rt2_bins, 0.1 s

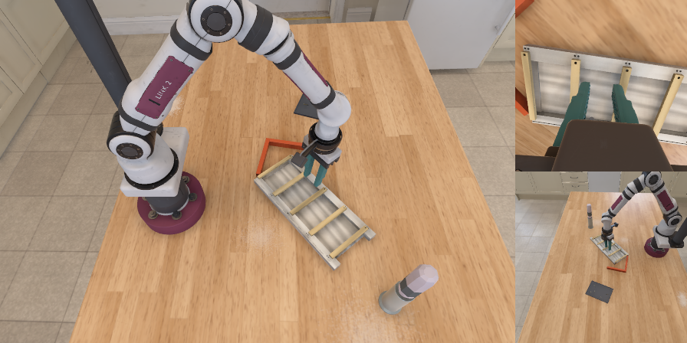R 367 49 822, -7 2 -100, 65 -76 -6, 27. Camera 282 -392 1489, -7 57 -82, 100 3 -6

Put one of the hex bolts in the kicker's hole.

0 132 144 129 136 123 132 192
